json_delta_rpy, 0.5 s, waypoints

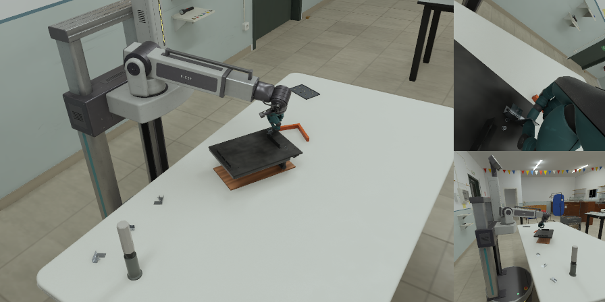R 529 234 110, 18 11 -98, -80 60 -8, 0, tips 18 39 103, 20 53 102, 7 33 76, -9 29 69, -18 31 61. Base. Camera 1295 -1161 1103, -49 66 -57, 82 57 -4

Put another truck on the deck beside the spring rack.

{"arm": {"position": {"x": 0.4, "y": 0.0, "z": -0.2}, "grip": 0.11, "thumb": {"thumb_x": -1.0, "thumb_y": -13.7, "thumb_z": 0.5}, "index": {"index_x": -2.8, "index_y": 14.6, "index_z": 3.0}, "middle": {"middle_x": -0.5, "middle_y": 2.1, "middle_z": 8.1}, "ring": {"ring_x": 0.5, "ring_y": 1.0, "ring_z": 2.9}, "little": {"little_x": 0.0, "little_y": 1.0, "little_z": 6.9}}, "base": {"forward": 0.2, "left": -0.1, "turn_left": 0.0}}
